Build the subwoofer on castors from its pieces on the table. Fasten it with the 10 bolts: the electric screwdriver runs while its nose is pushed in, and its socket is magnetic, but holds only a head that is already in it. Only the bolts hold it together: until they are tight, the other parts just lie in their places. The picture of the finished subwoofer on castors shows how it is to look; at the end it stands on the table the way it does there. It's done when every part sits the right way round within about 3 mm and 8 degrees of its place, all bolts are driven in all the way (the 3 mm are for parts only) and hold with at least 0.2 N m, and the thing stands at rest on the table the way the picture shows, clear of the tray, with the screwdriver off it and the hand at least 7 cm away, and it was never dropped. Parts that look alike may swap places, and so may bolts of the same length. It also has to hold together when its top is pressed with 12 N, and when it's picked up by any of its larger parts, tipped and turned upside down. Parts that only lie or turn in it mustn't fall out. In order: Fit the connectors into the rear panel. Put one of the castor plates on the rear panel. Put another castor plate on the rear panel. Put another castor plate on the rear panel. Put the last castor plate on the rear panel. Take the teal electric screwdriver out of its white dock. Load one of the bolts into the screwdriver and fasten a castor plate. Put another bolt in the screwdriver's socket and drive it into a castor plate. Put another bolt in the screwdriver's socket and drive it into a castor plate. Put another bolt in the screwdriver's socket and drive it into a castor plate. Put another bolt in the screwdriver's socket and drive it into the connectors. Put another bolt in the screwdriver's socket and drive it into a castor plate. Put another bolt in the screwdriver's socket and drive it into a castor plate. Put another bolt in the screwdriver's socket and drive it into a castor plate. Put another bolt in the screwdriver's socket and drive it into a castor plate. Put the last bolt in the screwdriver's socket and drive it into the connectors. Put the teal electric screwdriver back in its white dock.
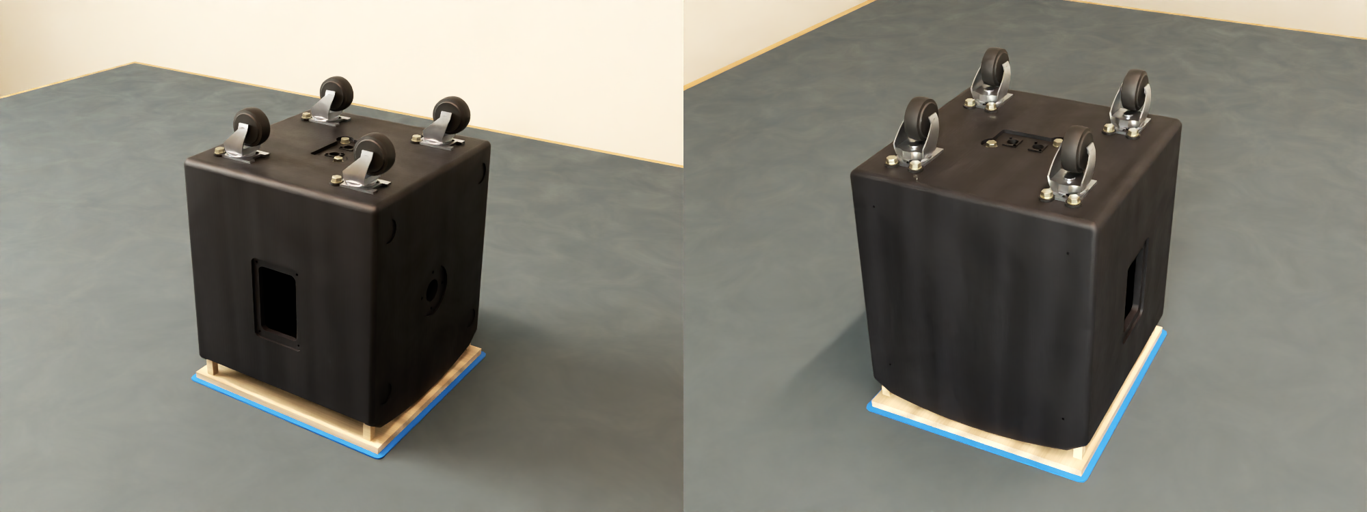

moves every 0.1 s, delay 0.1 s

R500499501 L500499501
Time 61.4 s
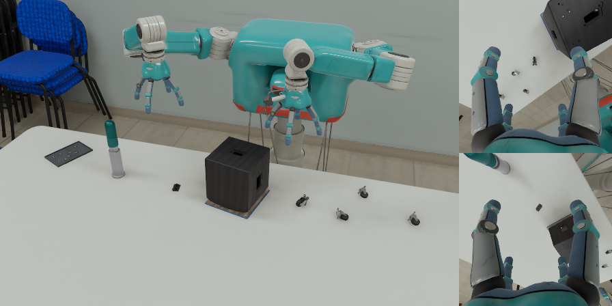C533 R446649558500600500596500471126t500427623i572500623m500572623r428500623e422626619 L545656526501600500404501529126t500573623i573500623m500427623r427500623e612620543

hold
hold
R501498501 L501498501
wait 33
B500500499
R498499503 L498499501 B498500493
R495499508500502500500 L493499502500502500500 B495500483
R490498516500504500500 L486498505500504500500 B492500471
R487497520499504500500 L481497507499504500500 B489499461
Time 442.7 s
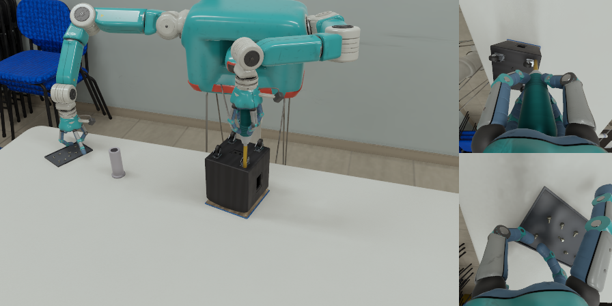C533 R350726618499600500420499440011t500488611i596500608m500512611r404500609e367622666 L511653522500600500546500411027t500520622i520500622m500480622r479500622e577604553

R501504500 L501504500t499470480i461505467m496538471r541505465
R501504500 Lt499470480i461505467m496538471r541505466
R500504501 Lt499470480i461505467m496538471r541505465
R500504501 Lt499470480i461505467m496538471r541505465
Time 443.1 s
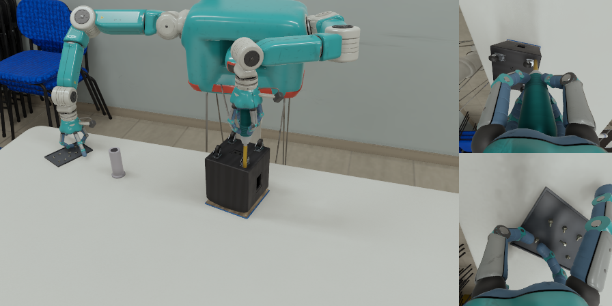C533 R350729618499600499420499440011t500488611i596500608m500512611r404500609e367624666 L511653522500600500546500411027t500520622i520500622m500480622r479500622e577604553

R500503500 Lt499470480i461505467m496538471r541505465
R500499500 Lt499470479i461505466m496538470r541505465
Lt499470479i461505466m496538470r541505465
Rt500500501 Lt499470480i461505467m496538471r541505465
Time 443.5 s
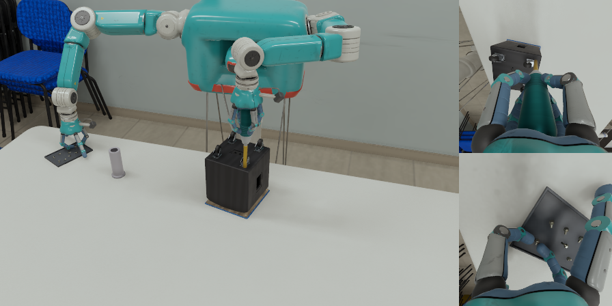C533 R350729618500600500420499440010t500488611i596500608m500512611r404500609e367624666 L511653522500600500546500411027t500520622i520500622m500480622r479500622e577604553

Lt499470480i461505467m496538471r541505465
R500499500 Lt499470480i461505467m496538471r541505466
Lt499470480i461505467m496538471r541505466
Lt499470480i461505467m496538471r541505465
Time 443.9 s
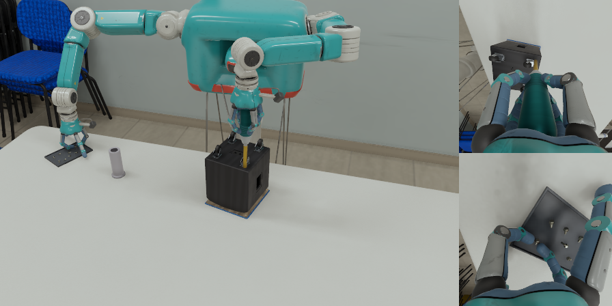C533 R350729618499600500420499440010t500488611i596500608m500512611r404500609e367624666 L511653522500600500546500411027t500520622i520500622m500480622r479500622e577604553

Rt500499501 Lt499470480i461505467m496538471r541505465
Lt499470480i461505467m496538471r541505465
Lt499470480i461505467m496538471r541505466
Lt499470479i461505467m496538470r541505465
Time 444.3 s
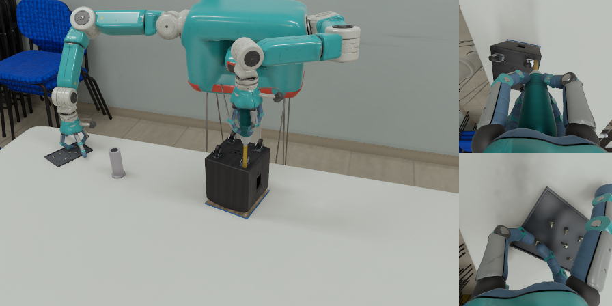C533 R350729618499600500420499440010t500488611i596500608m500512611r404500609e367624666 L511653522500600500546500411027t500520622i520500622m500480622r479500622e577604553

Lt499470480i461505467m496538471r541505465
Lt499470480i461505467m496538471r541505465
Rt500504501m500497501 Lt499470480i461505467m496538471r541505465
Rt500505500m500496500 Lt499470479i461505467m496538470r541505465
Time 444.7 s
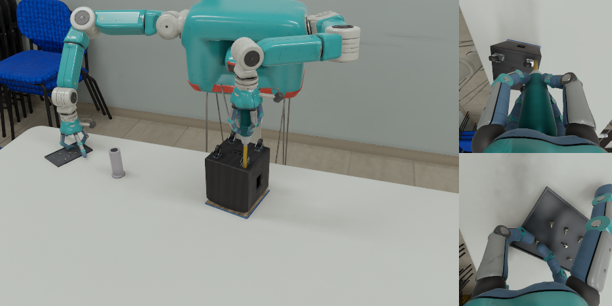C533 R350729618499600500420499440010t500488611i596500608m500512611r404500609e367624666 L511653522500600500546500411027t500520622i520500622m500480622r479500622e577604553

Rt500505500m500495500 Lt499470479i461505467m496538470r541505465
Rt500505500m500495500 Lt499470480i461505467m496538471r541505466
Rt500504500m500495500 Lt499470480i461505467m496538471r541505465
Rt500501500m500499500 Lt499470480i461505467m496538471r541505465
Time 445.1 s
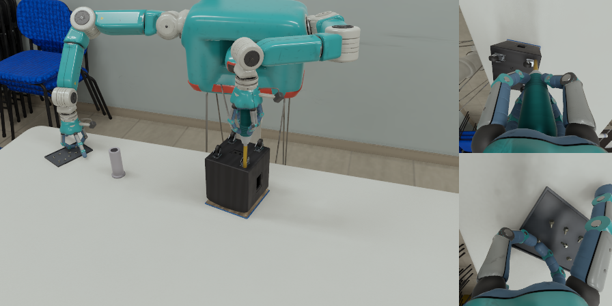C533 R350729618499600500420499440000t500495611i596500608m500507611r404500609e367624666 L511653522500600500546500411027t500520622i520500622m500480622r479500622e577604553

R500500500t500501498i499500501m500497497r501500501 Lt499470479i461505467m496538470r541505465
Rt500503497i497500503m500495495r505500504 Lt499470479i461505467m496538470r541505465
Ri496500504m500495496 Lt499470480i461505467m496538471r541505465
Ri495500504r505500504 Lt499470480i461505467m496538471r541505465
